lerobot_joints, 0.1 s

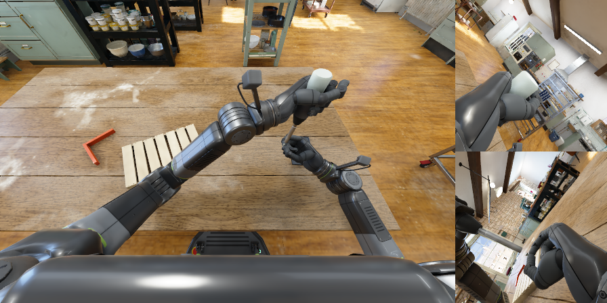R joints -12 34 3 114 132 -43 5, 372 -170 925, -4 98 21, 100 4 -1, 0, tips 18 41 106, 19 53 107, 6 45 63, -10 43 56, -22 42 51. L joints 45 -1 -51 113 40 -35 88, 349 -235 1123, -36 -93 8, -93 35 -14, 0, tips 36 -63 103, 20 -35 71, 5 -34 71, -9 -29 67, -21 -28 66. Torso joints 248. Base. Head 0 53. Camera 103 -2 1322, 53 0 -85, 0 -100 0
{"right_j1.pos": -12.0, "right_j2.pos": 34.2, "right_j3.pos": 2.5, "right_j4.pos": 114.3, "right_j5.pos": 131.8, "right_j6.pos": -43.0, "right_j7.pos": 5.0, "right_grip.pos": 0, "right_thumb_x.pos": 18.3, "right_thumb_y.pos": 40.7, "right_thumb_z.pos": 105.6, "right_index_x.pos": 19.0, "right_index_y.pos": 53.1, "right_index_z.pos": 107.3, "right_middle_x.pos": 6.2, "right_middle_y.pos": 44.9, "right_middle_z.pos": 62.9, "right_ring_x.pos": -9.8, "right_ring_y.pos": 43.4, "right_ring_z.pos": 55.8, "right_little_x.pos": -21.6, "right_little_y.pos": 42.1, "right_little_z.pos": 50.7, "left_j1.pos": 44.9, "left_j2.pos": -0.8, "left_j3.pos": -51.0, "left_j4.pos": 113.3, "left_j5.pos": 40.2, "left_j6.pos": -34.5, "left_j7.pos": 87.9, "left_grip.pos": 0, "left_thumb_x.pos": 35.6, "left_thumb_y.pos": -63.2, "left_thumb_z.pos": 102.7, "left_index_x.pos": 19.6, "left_index_y.pos": -35.3, "left_index_z.pos": 71.4, "left_middle_x.pos": 5.2, "left_middle_y.pos": -34.0, "left_middle_z.pos": 71.2, "left_ring_x.pos": -9.0, "left_ring_y.pos": -29.1, "left_ring_z.pos": 67.1, "left_little_x.pos": -21.1, "left_little_y.pos": -28.1, "left_little_z.pos": 66.3, "t1.pos": 248.2, "forward.pos": 0.0, "left.pos": 0.0, "turn_left.pos": 0.0, "pan.pos": 0.1, "tilt.pos": 53.3}

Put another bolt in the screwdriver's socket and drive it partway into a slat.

{"right_j1.pos": -12.0, "right_j2.pos": 34.2, "right_j3.pos": 2.5, "right_j4.pos": 114.3, "right_j5.pos": 131.8, "right_j6.pos": -43.0, "right_j7.pos": 4.9, "right_grip.pos": 0, "right_thumb_x.pos": 19.1, "right_thumb_y.pos": 45.0, "right_thumb_z.pos": 102.9, "right_index_x.pos": 19.7, "right_index_y.pos": 48.2, "right_index_z.pos": 104.4, "right_middle_x.pos": 6.1, "right_middle_y.pos": 44.5, "right_middle_z.pos": 63.5, "right_ring_x.pos": -10.0, "right_ring_y.pos": 43.5, "right_ring_z.pos": 55.7, "right_little_x.pos": -21.2, "right_little_y.pos": 42.1, "right_little_z.pos": 50.7, "left_j1.pos": 45.0, "left_j2.pos": -0.6, "left_j3.pos": -51.1, "left_j4.pos": 113.2, "left_j5.pos": 40.4, "left_j6.pos": -34.5, "left_j7.pos": 87.6, "left_grip.pos": 0, "left_thumb_x.pos": 34.0, "left_thumb_y.pos": -65.3, "left_thumb_z.pos": 101.7, "left_index_x.pos": 21.5, "left_index_y.pos": -45.3, "left_index_z.pos": 54.9, "left_middle_x.pos": 5.0, "left_middle_y.pos": -44.0, "left_middle_z.pos": 55.2, "left_ring_x.pos": -10.8, "left_ring_y.pos": -43.2, "left_ring_z.pos": 53.3, "left_little_x.pos": -22.3, "left_little_y.pos": -41.1, "left_little_z.pos": 46.3, "t1.pos": 248.3, "forward.pos": 0.0, "left.pos": 0.0, "turn_left.pos": 0.0, "pan.pos": 0.1, "tilt.pos": 53.3}
